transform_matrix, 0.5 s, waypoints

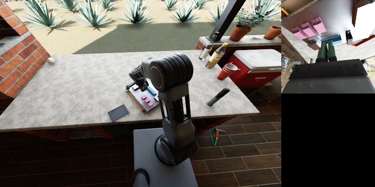R 480 104 130, 11 -29 -95, 93 37 -1, 6. Base. Head -4 54. Camera 13 162 716, 59 -4 -81, -7 -100 0
matrix: -0.352 0.930 0.108 0.480 0.883 0.368 -0.290 0.104 -0.309 -0.007 -0.951 0.130; gripper: 0.006
base: 0.000 0.000 0.000
head: -0.069 0.943

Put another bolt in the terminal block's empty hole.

matrix: -0.483 0.875 0.026 0.527 0.874 0.484 -0.054 0.015 -0.059 -0.004 -0.998 0.110; gripper: 0.000
head: -0.071 0.943
